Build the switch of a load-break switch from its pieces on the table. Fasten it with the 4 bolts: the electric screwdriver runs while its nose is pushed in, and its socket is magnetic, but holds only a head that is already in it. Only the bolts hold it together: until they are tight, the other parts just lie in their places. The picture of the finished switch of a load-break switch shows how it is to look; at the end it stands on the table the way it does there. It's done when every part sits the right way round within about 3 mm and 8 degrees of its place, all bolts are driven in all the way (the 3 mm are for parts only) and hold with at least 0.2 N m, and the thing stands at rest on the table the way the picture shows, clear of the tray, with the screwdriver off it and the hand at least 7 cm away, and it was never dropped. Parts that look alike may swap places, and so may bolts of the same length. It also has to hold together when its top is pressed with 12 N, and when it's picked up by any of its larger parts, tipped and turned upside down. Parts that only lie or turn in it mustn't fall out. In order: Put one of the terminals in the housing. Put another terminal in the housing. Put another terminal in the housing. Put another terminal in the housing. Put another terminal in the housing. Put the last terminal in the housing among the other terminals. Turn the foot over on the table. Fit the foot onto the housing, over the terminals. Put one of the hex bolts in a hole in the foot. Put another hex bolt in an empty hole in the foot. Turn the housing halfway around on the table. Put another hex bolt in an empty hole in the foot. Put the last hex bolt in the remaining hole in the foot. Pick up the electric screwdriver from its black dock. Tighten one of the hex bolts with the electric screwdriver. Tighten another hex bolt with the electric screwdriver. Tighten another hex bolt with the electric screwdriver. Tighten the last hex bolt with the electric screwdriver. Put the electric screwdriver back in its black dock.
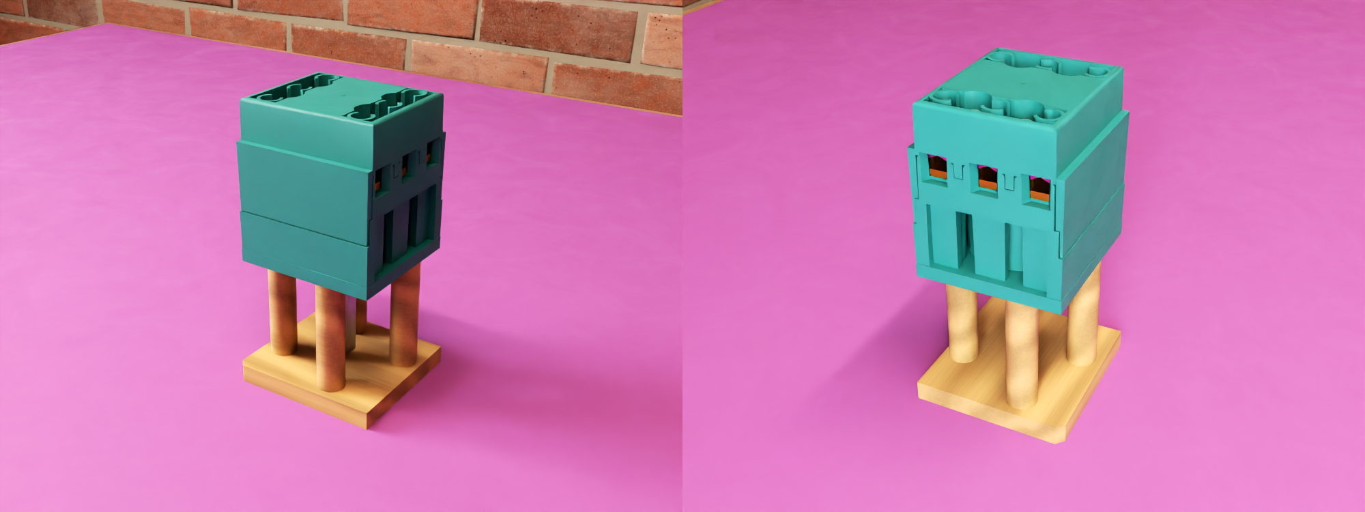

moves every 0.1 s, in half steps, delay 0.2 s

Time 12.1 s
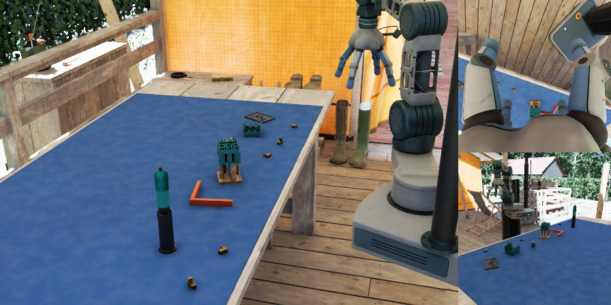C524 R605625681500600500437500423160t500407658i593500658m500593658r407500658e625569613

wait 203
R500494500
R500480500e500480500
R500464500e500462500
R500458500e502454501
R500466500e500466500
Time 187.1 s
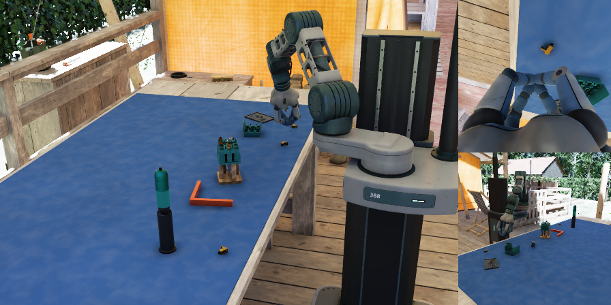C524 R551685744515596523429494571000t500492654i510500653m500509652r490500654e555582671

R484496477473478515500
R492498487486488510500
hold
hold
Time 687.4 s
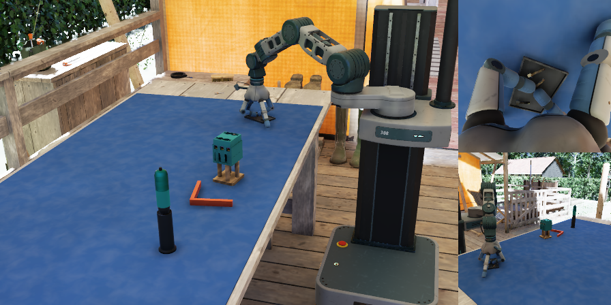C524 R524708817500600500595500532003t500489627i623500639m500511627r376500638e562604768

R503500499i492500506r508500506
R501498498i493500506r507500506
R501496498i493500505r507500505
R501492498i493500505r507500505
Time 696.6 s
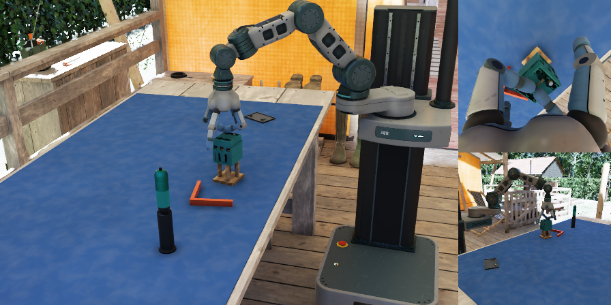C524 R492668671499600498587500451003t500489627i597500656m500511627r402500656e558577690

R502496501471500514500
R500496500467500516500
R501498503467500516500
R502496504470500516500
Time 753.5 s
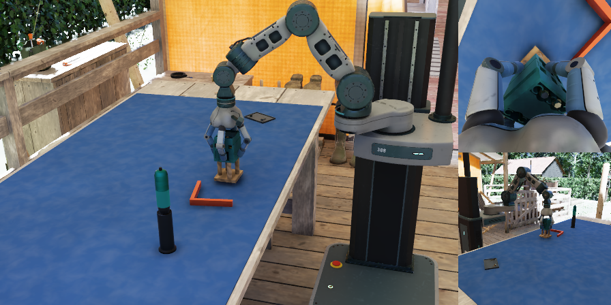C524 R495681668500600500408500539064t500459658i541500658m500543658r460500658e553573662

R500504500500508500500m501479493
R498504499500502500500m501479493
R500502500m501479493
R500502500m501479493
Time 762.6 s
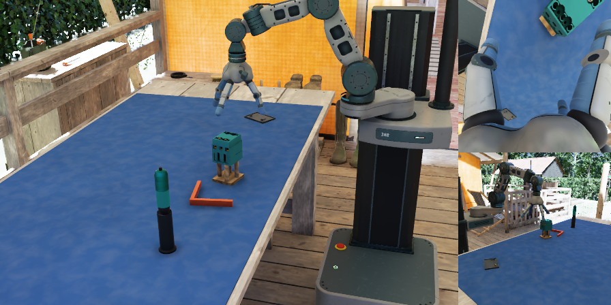C524 R505654706500600500415500553160t500406658i624500638m500594658r376500638e572567694

B464500503
R497502501 B477500501
R497502501
R498500503
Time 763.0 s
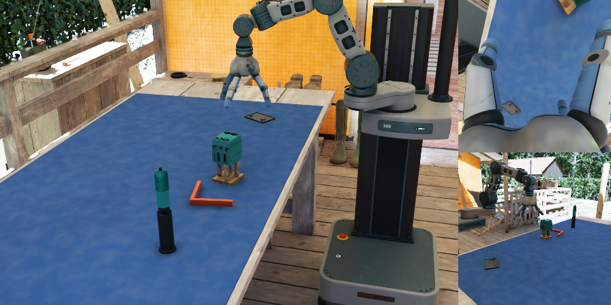C524 R511654723500600500415500552160t500406658i624500638m500594658r376500638e579567713

hold
hold
hold
hold
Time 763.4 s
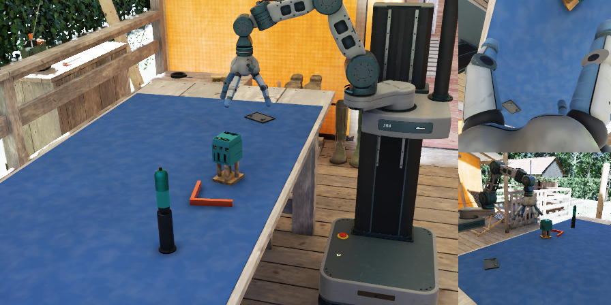C524 R511654724500600500415500552160t500406658i624500638m500594658r376500638e579567716

hold
hold
hold
hold
hold
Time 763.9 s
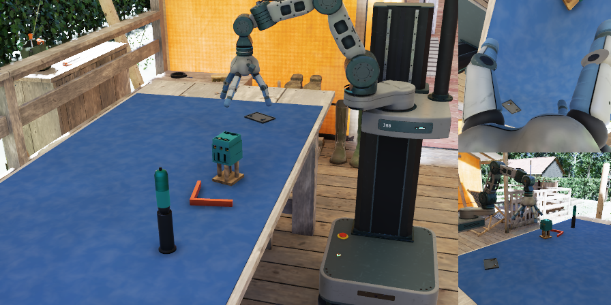C524 R511654725500600500415500552160t500406658i624500638m500594658r376500638e579567716

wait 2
R501502506500504500500t500508500m500491500
R505506518500514500500t500512500m500488500
R508512534500528500500t500511499
R512522554500546500500t500510499m500490499
R518530570500562500500t500511500m500490500
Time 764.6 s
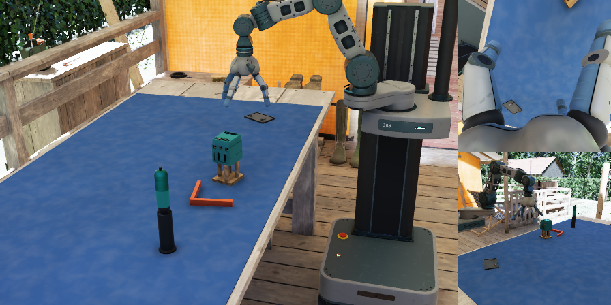C524 R511655726500600500417500555154t500414658i624500638m500587658r376500638e579567716

R522534582500572500500t500512500m500489499
R524534589500576500500t500512500m500489500
R525538592500578500500t500512500m500489500
R525540592500580500500t500512500m500488500
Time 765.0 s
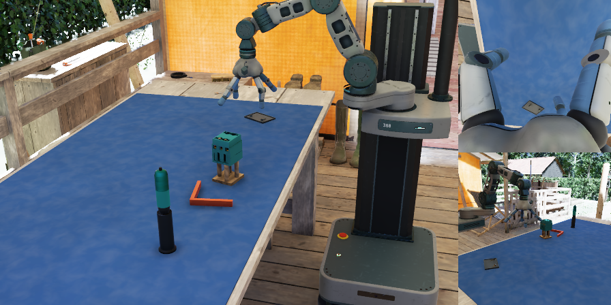C524 R514660739500600500446500584128t500428658i624500638m500575658r376500638e579568721

R524542593500580500500t500512500m500488500
R522538597503580499500t500512500m500488500
R523536598503578499500t500512499m500488500
R526534594500578500500t500512490m500488500
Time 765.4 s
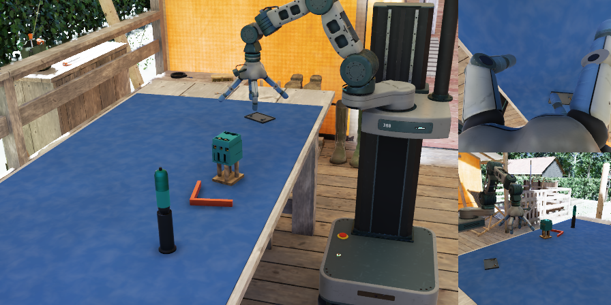C524 R519669758500600499500501600099t500443657i624500638m500561658r376500638e576570730

R525534592500578500500t500512481m500488492
R522536592502580501500t500513473m500488482
R521540591502580501500t500511480m500487473
R523538591502578501500t500510489m500488477
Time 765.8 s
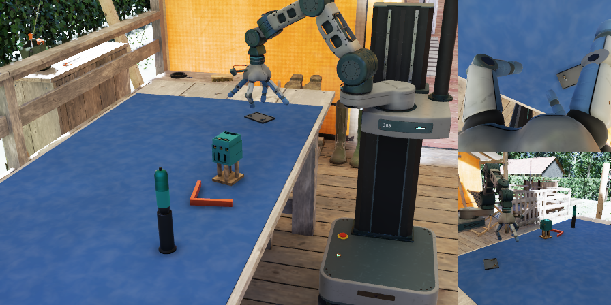C524 R524676778501600500555500584068t500459648i624500638m500547656r376500638e574574742

R524536589502574501500t500509496m500489485
R523532581502568501500t500513499m500490494
R519526566500556500500t500512500m500491498
R515520549500544500500t500505500m500487499
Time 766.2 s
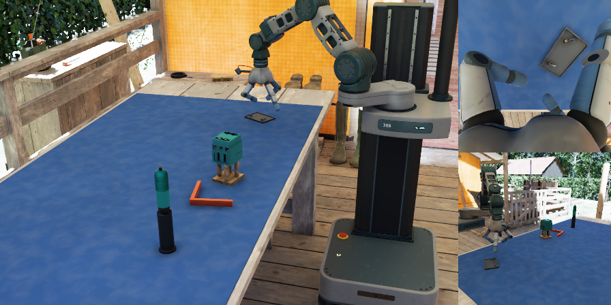C524 R529684797500600500591500541039t500473628i624500638m500531630r376500638e572580754

R511514534502530501500m500494499
R508508524502518501500t500504496i498500501m500494495r503500503
R504502512500508500500t500510493i496500504m500490490r507500506
Rt500513489i493500506m500486485
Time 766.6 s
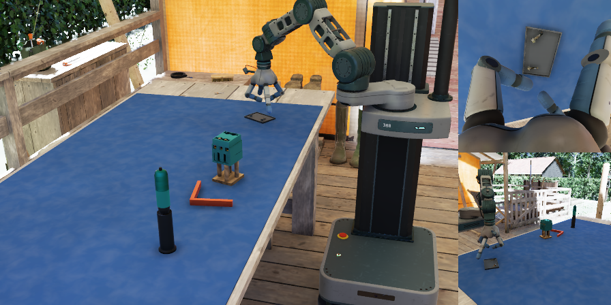C524 R532689808500600500600500509018t500482628i624500638m500519628r376500638e572584763

Rt500509494i493500505m500488490r507500505
Rt500494506i498500501m500505508r501500501
Ri506500495m500505508r493500494
Ri507500495m500506508
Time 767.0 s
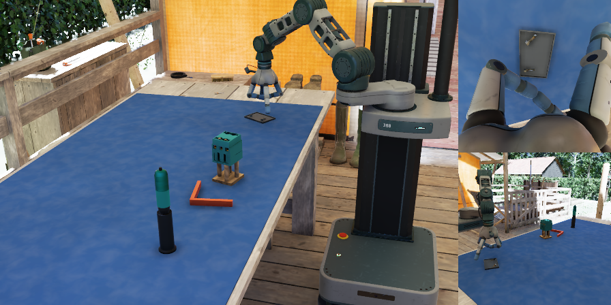C524 R532689810500600500600500505000t500494619i618500643m500508616r383500644e572585764

Rt500497503i505500496m500503505
Rt500499501i502500498m500502503
hold
hold
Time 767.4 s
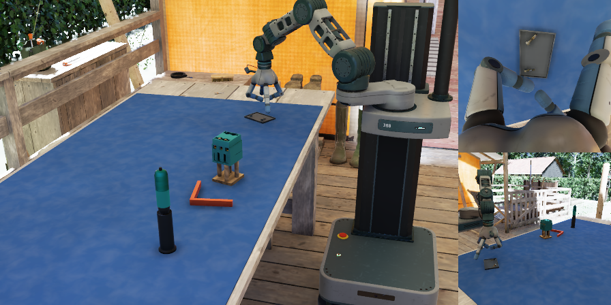C524 R532689810500600500600500505010t500485627i623500639m500514626r377500638e572585764

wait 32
R499502502
R485512512500504500500
R468522522500508500500
R452536532500510500500
R441544537502512501500
R447546532502512501500
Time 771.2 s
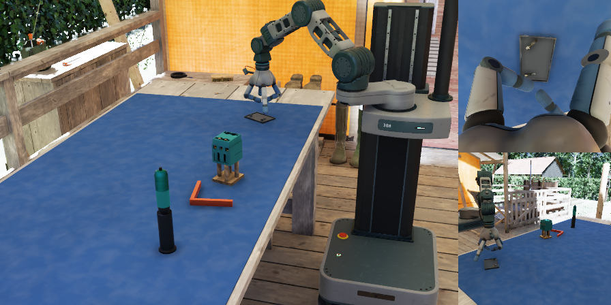C524 R529691812501600500600499503010t500485627i624500638m500515627r376500638e569588766

R459542521502508501500
R478538507
R491536499501502503500
R499522497
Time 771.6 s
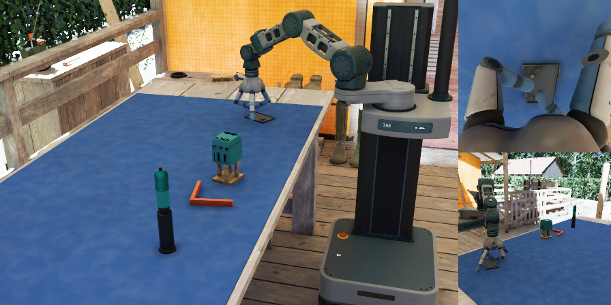C524 R519700818501600500600499495010t500485627i624500638m500515627r376500638e562599773

R501508498
hold
hold
hold
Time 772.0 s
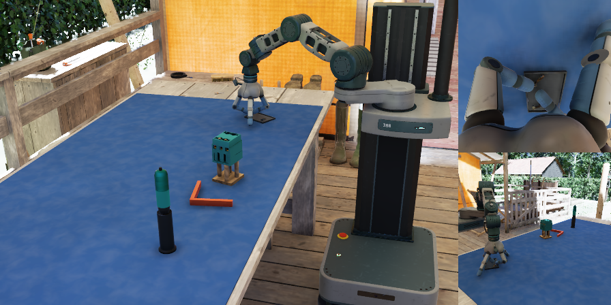C524 R518705818500600500600500494010t500485627i624500638m500515627r376500638e561602774

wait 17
R500502500
R500506500
R500508500
R500510500
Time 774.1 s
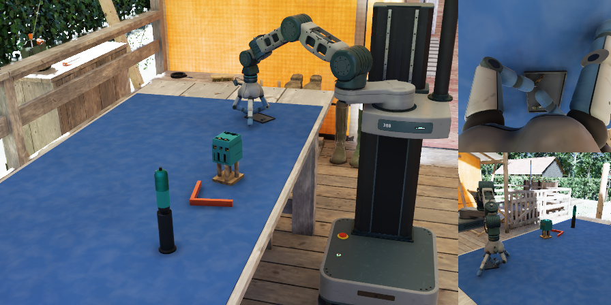C524 R518705818500600500600500494010t500485627i624500638m500515627r376500638e561602774

R500510500
R500510500
R500508500
R500508500i501500499
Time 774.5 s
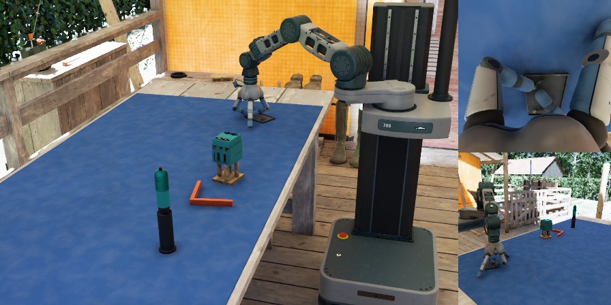C524 R518708818500600500600500494010t500485627i624500638m500515627r376500638e561603775

R500508500i501500499
R500508500i501500499r501500501
Rr502500502
hold
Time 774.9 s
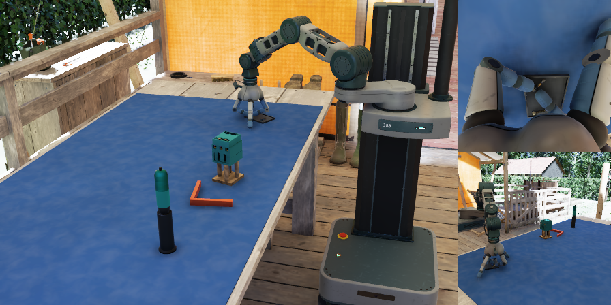C524 R518708818500600500600500494010t500485627i626500637m500515627r374500636e561604775

Rr503500503
Ri499500501
Rr504500503
Ri498500502r503500502
Rr504500503
Rr504500504
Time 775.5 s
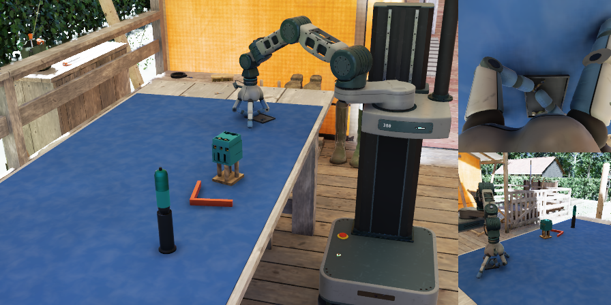C524 R518708818500600500600500494010t500485627i626500636m500515627r374500637e561604775

Ri497500502
hold
Ri495500504r505500505
hold
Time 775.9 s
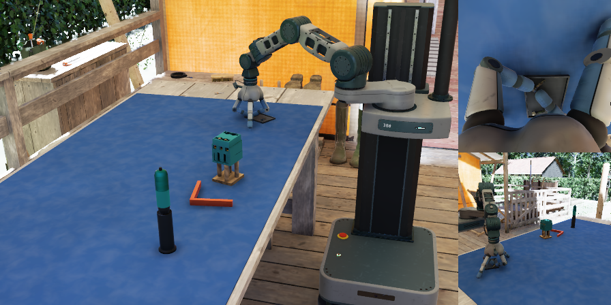C524 R518708818500600500600500494010t500485627i626500636m500515627r374500636e561604775

Ri498500502
Rr506500505
hold
Ri497500503r504500504
Ri496500504r506500505
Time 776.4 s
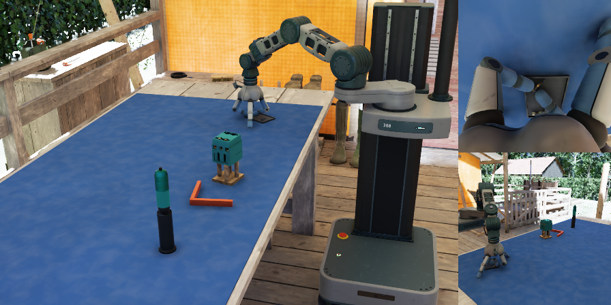C524 R518708818500600500600500494010t500485627i626500635m500515627r375500637e561604775

hold
Ri493500506r506500506
Ri493500506
Ri493500507r507500506
R499504497i494500505r506500506
R501500496i492500507
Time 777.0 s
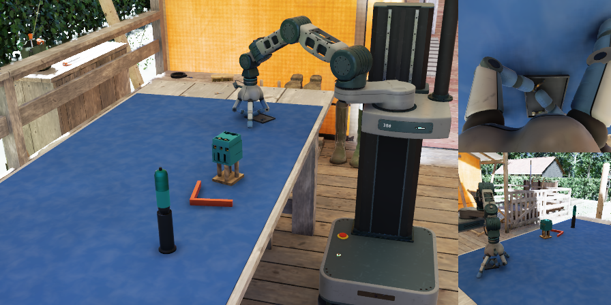C524 R518708818500600500600500494010t500485627i625500636m500515627r375500637e561604775

R502500494i493500506r507500506
R503504492r505500504
R502510494i495500505r505500504
R501516496
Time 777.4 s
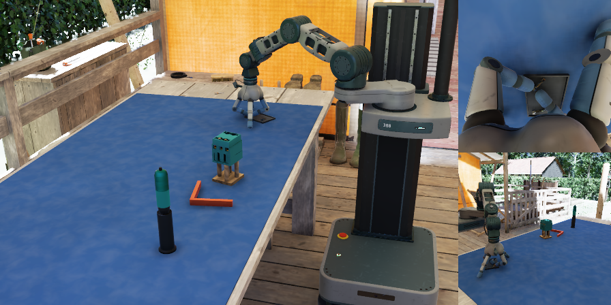C524 R518708818500600500600500494010t500485627i623500639m500515627r377500639e561604775

hold
R501514496i496500504r505500505
Ri494500505
hold
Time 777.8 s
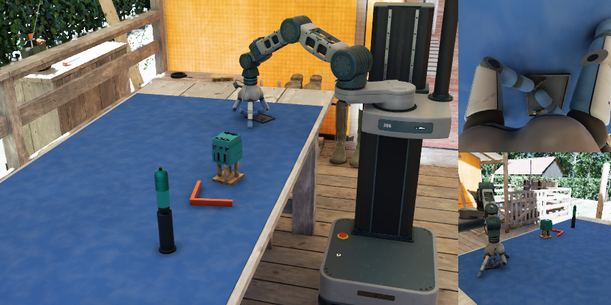C524 R518708818499600500600501494010t500485627i623500639m500515627r377500638e561604775

Rr504500504
Ri496500504
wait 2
Ri497500503
Ri495500504r503500503
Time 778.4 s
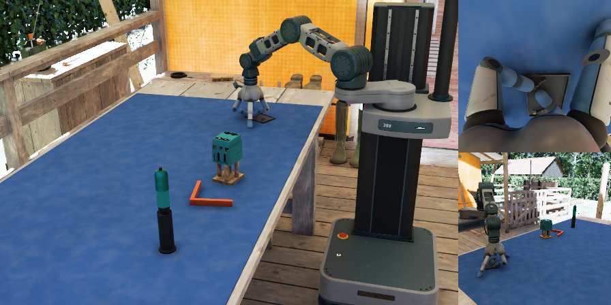C524 R518708818499600500600501494010t500485627i624500639m500515627r377500639e561604775

hold
Ri497500502
Ri496500503
Ri495500504r503500502
Ri496500503
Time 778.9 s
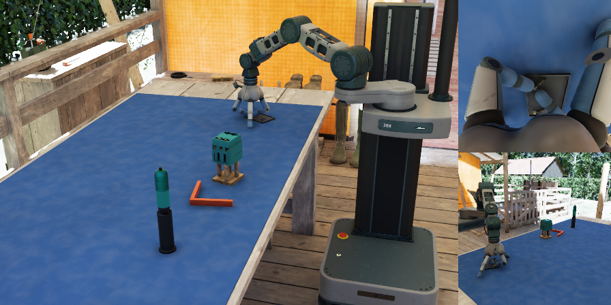C524 R518708818499600500600501494010t500485627i624500638m500515627r377500639e561604775

Ri497500503r503500502
Rr503500502
Ri498500502r503500502
Ri496500504r504500502
Ri494500505r505500504
Rr502500501
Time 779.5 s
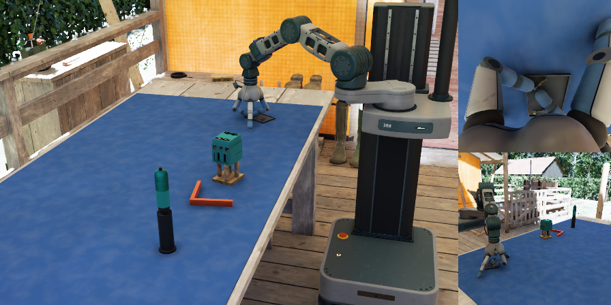C524 R518708818499600500600501494010t500485627i625500637m500515627r376500638e561604775

R502512497i494500505r500500501
R503510499i493500506
R504508501
Ri493500506r505500504
Ri493500506r505500504
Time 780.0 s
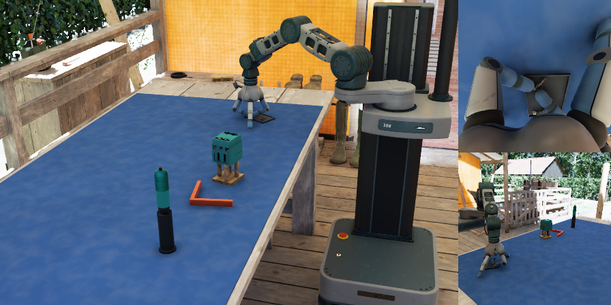C524 R518708818499600500600501494010t500485627i624500638m500515627r375500637e561604775

hold
R504510498i494500506r506500505
Rr505500504
Ri495500504r504500504
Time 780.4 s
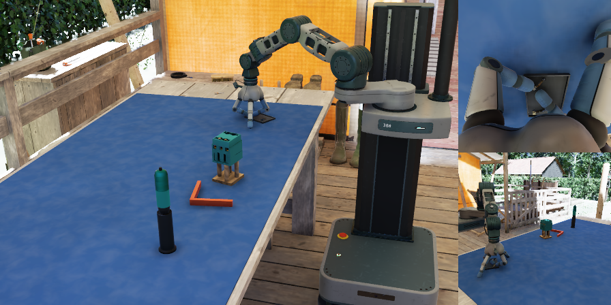C524 R518708818500600501600500494010t500485627i623500639m500515627r375500637e561604774

Ri496500503
hold
Rr506500506
Rr507500506
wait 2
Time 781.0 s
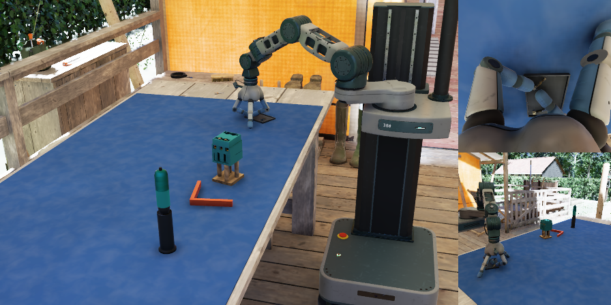C524 R518708818500600501600501494010t500485627i623500639m500515627r375500637e561604774

Ri497500503
Rr507500506
hold
Ri497500502r507500507
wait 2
Rr506500505
Ri498500502r507500506
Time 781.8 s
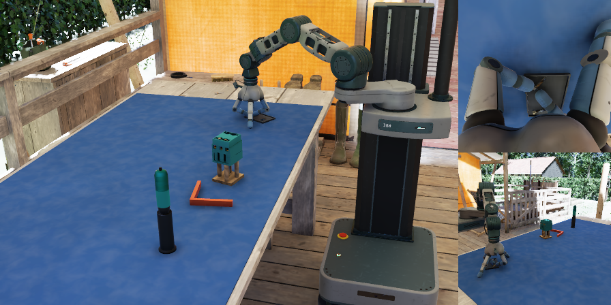C524 R518708818500600500600501494010t500485627i624500639m500515627r376500638e561604775

R503510502
hold
Ri498500501r506500505
hold
Ri498500501
R503510502r507500506
Ri497500502
Ri495500503
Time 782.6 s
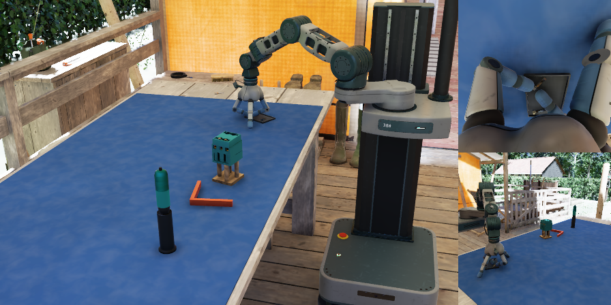C524 R518708818500600500600500494010t500485627i624500638m500515627r375500638e561604775

Ri499500501
Rt500505500m500495500r502500502
Ri501500500r501500501
Rt500505500
Rt500500499m500500499
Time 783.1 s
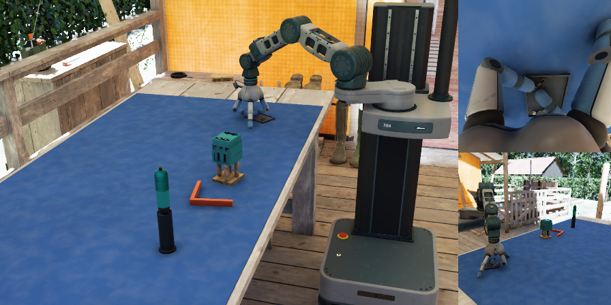C524 R518708818500600500600500494006t500488627i625500637m500513627r375500637e561604775

Rt500501499i496500504m500498498r504500504
Rt500501498i494500505m500497497r506500506
Ri493500507m500497498
Rr507500507
Rt500502499m500497498
Rt500502498i493500507m500496497r507500507
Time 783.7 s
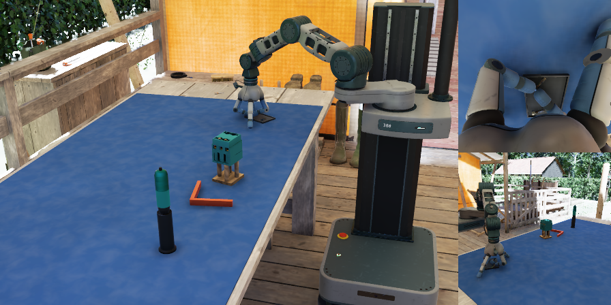C524 R518708818500600500600500494003t500489627i625500637m500512627r375500637e561604775

Rt500503498
Ri493500507
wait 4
R504508498
hold
R503506499
Rr507500507
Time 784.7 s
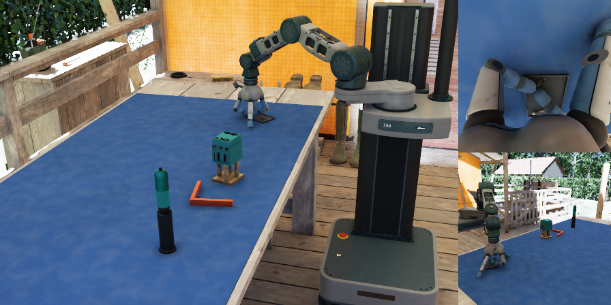C524 R518708818500600500600500494003t500489627i624500638m500512627r375500637e561604775

R503504499i492500506
R503502499i492500506r507500507
R503502499i493500506
R503500499i493500505r508500506
